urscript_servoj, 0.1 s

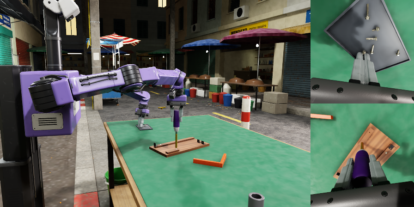R joints 102 -7 71 41 -34 -104 8, 606 35 943, 0 1 -100, -94 35 0, 32. L joints 93 51 37 34 -8 -97 -132, 495 587 780, -18 -21 -96, 75 -67 0, 2. Torso joints 696. Base. Camera 268 -1093 1203, 20 97 -15, 98 -20 0
servoj([1.7840, -0.1166, 1.2412, 0.7198, -0.5963, -1.8082, 0.1402]) # right
rq_move(169) # right
servoj([1.6231, 0.8947, 0.6408, 0.5920, -0.1465, -1.7011, -2.3079]) # left
rq_move(250) # left
set_torso([0.696])
set_base([0.000, 0.000, 0.0000])

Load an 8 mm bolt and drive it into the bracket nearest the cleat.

servoj([1.7793, -0.1143, 1.2362, 0.7274, -0.6056, -1.7928, 0.1368]) # right
rq_move(196) # right
servoj([1.7096, 0.9051, 0.6219, 0.6463, -0.1616, -1.7348, -2.2489]) # left
rq_move(255) # left
set_base([0.000, 0.000, -0.0001])
